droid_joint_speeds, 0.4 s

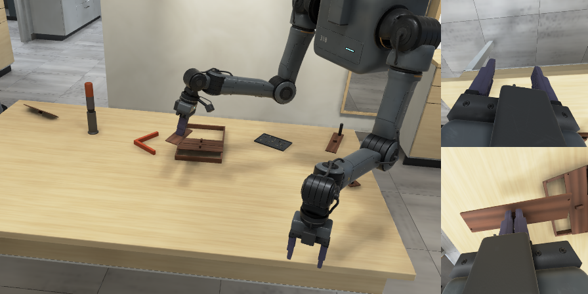R joints 8 -1 8 97 -10 -90 42, 525 -277 167, 26 1 -97, -61 -77 -17, 7. L joints 7 6 19 91 18 -100 8, 441 430 128, 0 0 -100, 70 -71 0, 68. Torso joints 554. Base. Camera 1030 1065 893, -40 -78 -48, -90 42 6

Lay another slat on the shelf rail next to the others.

[-0.12, 0.20, -0.22, -0.04, 1.32, -0.32, -0.94, 1.00, 0.00, 0.00, 0.00, 0.00, 0.00, 0.00, 0.00, 0.28, 0.000, 0.000, 0.000, 0.000]
